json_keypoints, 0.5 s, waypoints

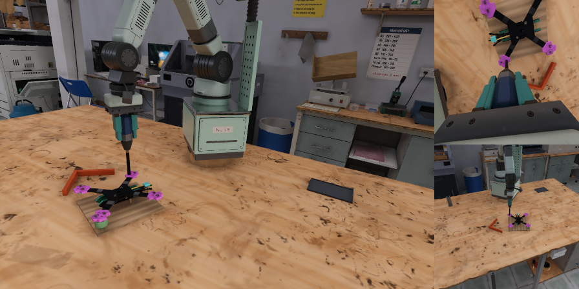R 323 188 947, 0 -1 -100, 94 34 -1, 34. Camera 286 953 1220, -29 -88 -37, -96 29 7
{"arm": {"points": [323.7, 188.7, 1067.4, 297.8, 178.8, 947.5, 348.6, 197.2, 947.2]}}

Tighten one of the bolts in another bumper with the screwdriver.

{"arm": {"points": [323.5, 188.5, 1064.6, 302.9, 180.2, 944.7, 344.3, 195.1, 944.6]}}
